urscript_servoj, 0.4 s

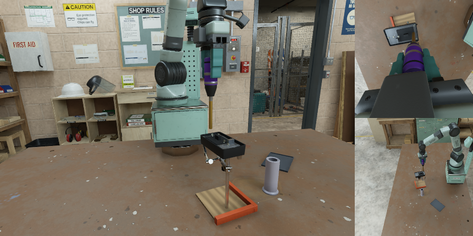R joints -34 11 -23 110 5 60 83, 390 65 382, -1 0 -100, -96 -27 1, 36. Camera 917 -73 391, -97 7 -24, 8 100 -4
servoj([-0.5941, 0.1911, -0.4038, 1.9124, 0.0827, 1.0556, 1.4525])
rq_move(156)

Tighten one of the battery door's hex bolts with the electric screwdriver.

servoj([-0.5958, 0.2018, -0.3998, 1.9234, 0.0880, 1.0343, 1.4542])
rq_move(183)
